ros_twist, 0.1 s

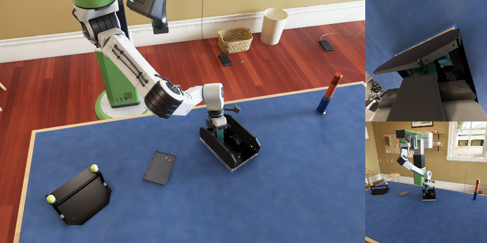R 560 411 793, 41 8 -91, -90 -9 -42, 9. Base. Camera 1301 102 1819, -65 13 -75, 19 98 0

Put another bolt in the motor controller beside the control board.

twist: {linear: {x: 0.000, y: 0.000, z: 0.021}, angular: {x: 0.00, y: 0.00, z: 0.00}}
gripper: {position: 0.010}
cmd_vel: {linear: {x: 0.000, y: 0.000}, angular: {z: 0.00}}
